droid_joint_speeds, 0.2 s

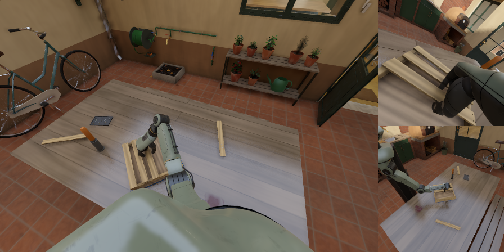R joints -68 30 71 40 -102 -87, 167 559 57, -2 1 -100, -96 28 2, 23, tips 19 26 149, 20 85 151, 8 52 89, -13 48 80. Torso joints 629. Base. Head 50 50. Camera 80 59 845, 41 49 -77, 76 -64 0

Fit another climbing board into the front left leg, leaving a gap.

[0.01, 0.00, 0.05, 0.01, -0.05, 0.03, 0.80, 0.000, 0.000, 0.000, 0.000, 0.000, 0.000, 0.000, 0.000, 0.000, 0.000, 0.000, 0.000, 0.000, 0.000, 0.000, 0.00, 0.00, 0.00]
